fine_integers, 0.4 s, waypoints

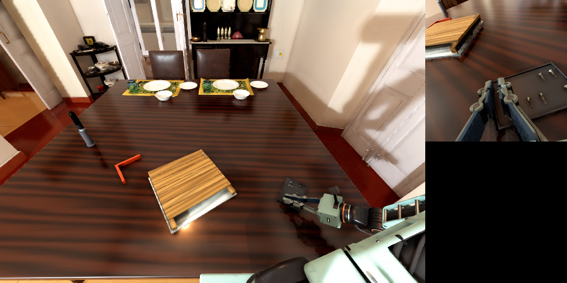R 378 -198 32, 56 66 -50, 76 -65 0, 10. Base. Camera 4 134 688, 75 -1 -66, -1 -100 0
37791,-19835,3163,-21865,-10130,-12660,1025,0,0,0

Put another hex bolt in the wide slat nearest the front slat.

37891,-19680,2831,-21864,-10130,-12672,1028,-5,6,1
